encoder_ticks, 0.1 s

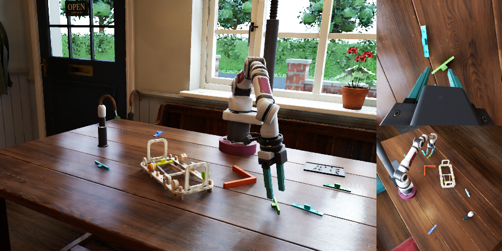R joints -28 64 54 -9 77 -68, 451 290 51, -12 16 -98, 92 -35 -17, 46. Camera 1375 488 471, -85 -46 -24, -49 87 3
1734,2777,2660,1944,2921,1271,46

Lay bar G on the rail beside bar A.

1743,2779,2661,1969,2917,1153,46
